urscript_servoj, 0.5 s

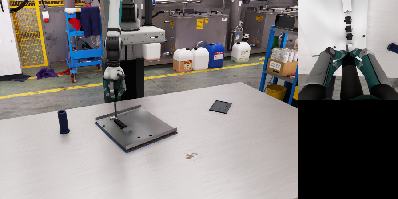R joints 26 42 107 -2 25 112, 532 -234 143, 7 -5 -100, -72 -69 -2, 22, tips 0 -20 146, 19 -5 146, 10 15 146, -11 15 146, -18 -5 146. Torso joints 780. Base. Camera 1704 -528 650, -85 35 -40, 38 93 0
servoj([0.4544, 0.7363, 1.8741, -0.0304, 0.4431, 1.9517])
rq_move(220)
set_thumb([0.000, -0.020, 0.146])
set_index([0.019, -0.005, 0.146])
set_middle([0.010, 0.015, 0.146])
set_ring([-0.011, 0.015, 0.146])
set_little([-0.018, -0.005, 0.146])
set_torso([0.780])
set_base([0.000, 0.000, 0.0000])

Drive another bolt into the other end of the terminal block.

servoj([0.4534, 0.7460, 1.8705, -0.0307, 0.4373, 1.9534])
rq_move(216)
set_thumb([0.002, 0.012, 0.123])
set_index([-0.025, 0.006, 0.102])
set_middle([-0.015, -0.022, 0.105])
set_ring([0.014, -0.017, 0.112])
set_little([0.022, 0.008, 0.110])
set_base([0.000, 0.000, 0.0001])
